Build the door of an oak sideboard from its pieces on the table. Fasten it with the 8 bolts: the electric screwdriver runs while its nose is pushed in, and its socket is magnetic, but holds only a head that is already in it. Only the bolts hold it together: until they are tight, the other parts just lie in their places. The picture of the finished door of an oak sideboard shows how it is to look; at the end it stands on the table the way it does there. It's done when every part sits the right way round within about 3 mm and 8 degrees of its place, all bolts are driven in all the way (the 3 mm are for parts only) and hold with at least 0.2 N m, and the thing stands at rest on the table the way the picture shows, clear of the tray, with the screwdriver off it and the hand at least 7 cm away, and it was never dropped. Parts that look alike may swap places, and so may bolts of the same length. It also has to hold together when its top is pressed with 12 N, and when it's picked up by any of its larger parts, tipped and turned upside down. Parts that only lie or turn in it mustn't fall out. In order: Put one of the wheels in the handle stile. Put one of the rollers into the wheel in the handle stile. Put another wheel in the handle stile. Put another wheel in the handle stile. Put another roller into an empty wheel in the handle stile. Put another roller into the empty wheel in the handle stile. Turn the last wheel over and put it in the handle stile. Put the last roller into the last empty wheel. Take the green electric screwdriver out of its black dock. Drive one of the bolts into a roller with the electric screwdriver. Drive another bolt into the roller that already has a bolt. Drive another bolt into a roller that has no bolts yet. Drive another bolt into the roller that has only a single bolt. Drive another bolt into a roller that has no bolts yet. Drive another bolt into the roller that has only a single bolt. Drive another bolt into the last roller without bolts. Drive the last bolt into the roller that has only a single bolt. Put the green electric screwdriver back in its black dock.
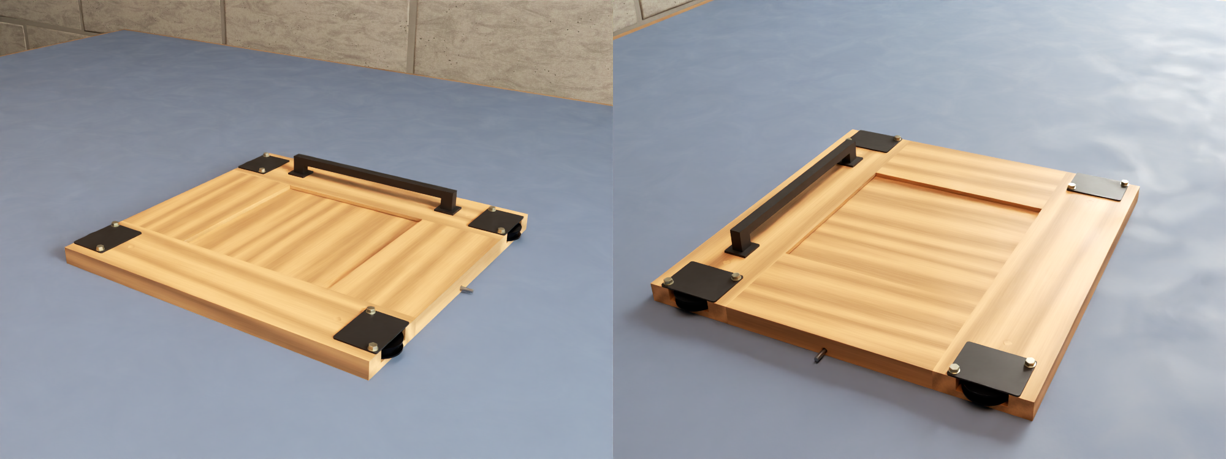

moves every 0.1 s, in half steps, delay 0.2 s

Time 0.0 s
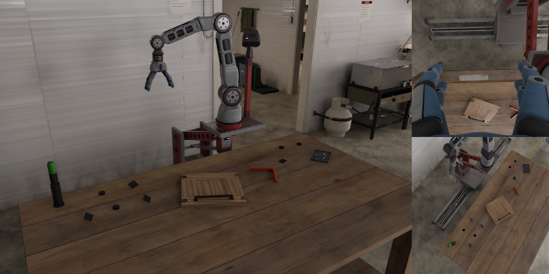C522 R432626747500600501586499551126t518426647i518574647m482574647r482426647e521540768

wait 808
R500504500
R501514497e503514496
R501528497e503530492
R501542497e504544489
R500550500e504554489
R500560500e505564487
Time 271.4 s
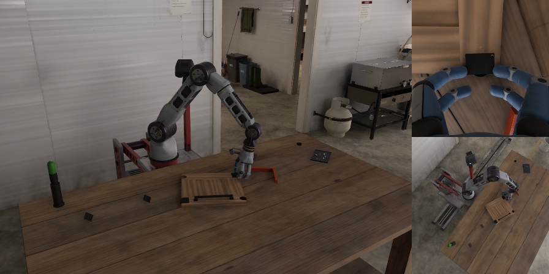C522 R544717646476597498489499599039t518473632i518527632m482522631r482478631e496593679

Rm500496498
Rt500508497i500489496m500494498r500506498
Rm500496499r500504499
hold
Rm500499500r500501500
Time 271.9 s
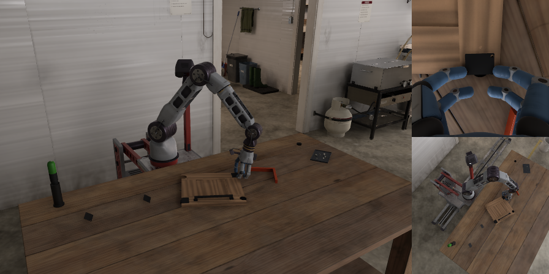C522 R543718646476597498489499599039t518472631i518527631m482518627r482482627e496593679

hold
Rt500508497
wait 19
R500494500
R500484500
R500472500
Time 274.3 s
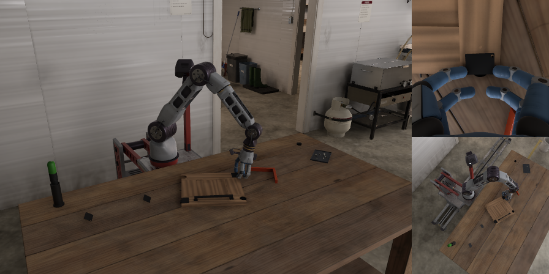C522 R543718646476597498489499599039t518472631i518527631m482517627r482483627e496593679

R500468500501502502500
R502476499499504503500
R502494499499504503500
R502508499499504503500
R500516500
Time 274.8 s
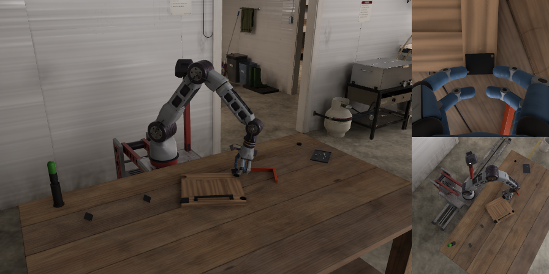C522 R543712646475597498490499600039t518472631i518527631m482517627r482483627e494591680

R500514500
R500508500
hold
hold
hold
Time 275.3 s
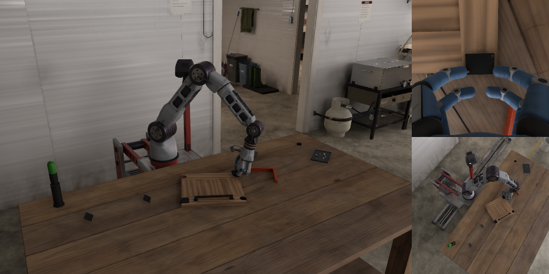C522 R544714646474596498492500600039t518472631i518527631m482517627r482483627e496592679

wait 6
Rt500509496i500489497
hold
Rt500508496
hold
Rt500507497
Ri500488495
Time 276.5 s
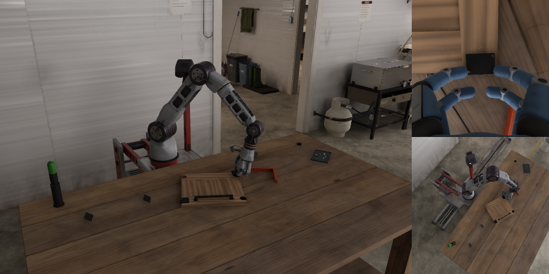C522 R544714646474596498492500600038t518474631i518528632m482517627r482483627e496592679

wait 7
R500502500
R498504501498500501500
R500506500
hold
R502502499
hold
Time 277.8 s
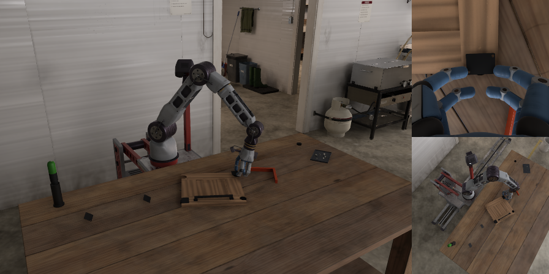C522 R544715646473596497492501600038t518474631i518528632m482517627r482483627e496592679

hold
R497500499
hold
R499500498
R502500499
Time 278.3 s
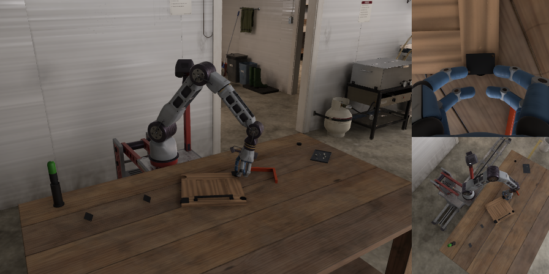C522 R543715646473596497492501600038t518474631i518528632m482517627r482483627e496593679

R504500500
R504500503
R499500503t500506498
hold
R498500501i500487494
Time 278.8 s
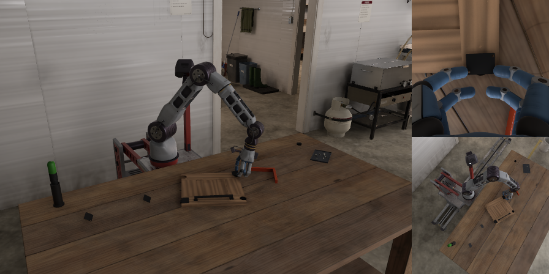C522 R544715646473596497492501600038t518474631i518528632m482517627r482483627e496593679

R497500499t500507497
R499500498i500488495
hold
hold
hold
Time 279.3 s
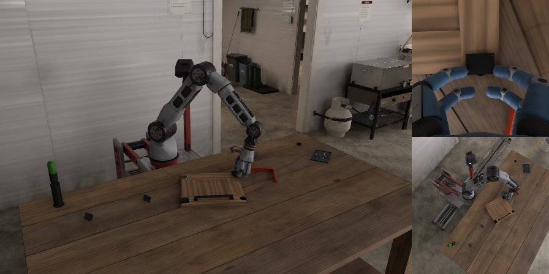C522 R543715646473596497492501600038t518473631i518528631m482517627r482483627e496593679

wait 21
R500502500
R500506500501500502500
R502508499502500504500
R502508499
R500506500
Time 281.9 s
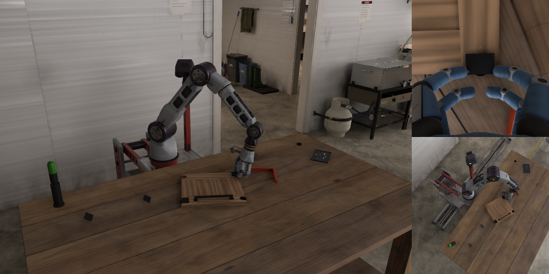C522 R544716646473596498492500600038t518473631i518528631m482517627r482483627e497593679

hold
hold
R498502501
hold
hold
hold
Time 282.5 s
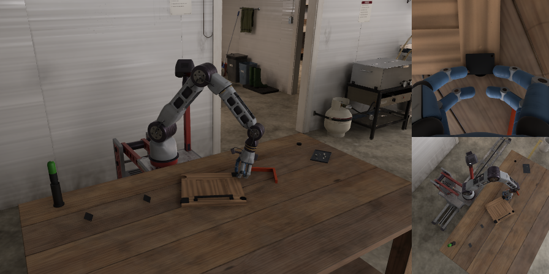C522 R544717645472596498492500600038t518473631i518528631m482517627r482483627e498594678

R502500499
hold
R501500502
hold
hold
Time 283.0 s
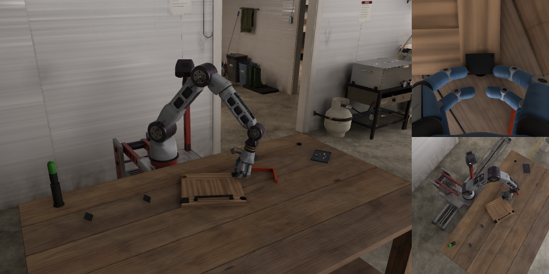C522 R544717645472596498492500600038t518473631i518528631m482517627r482483627e498594678

R498500501
R499502498
hold
hold
hold
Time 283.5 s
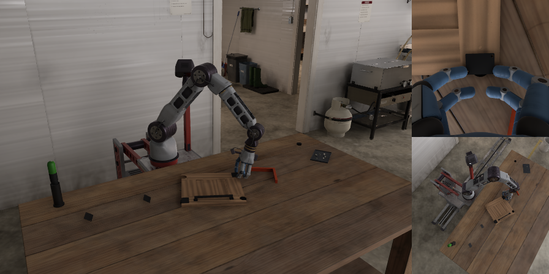C522 R543717646472596498492500600038t518473631i518527631m482517627r482483627e498594678

hold
hold
hold
hold
hold
hold
hold
hold
hold
hold
Ri500489496
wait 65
Rt500504498i500495498
Rt500499500i500500501
Ri500501500m500501500r500499500
Ri500501500
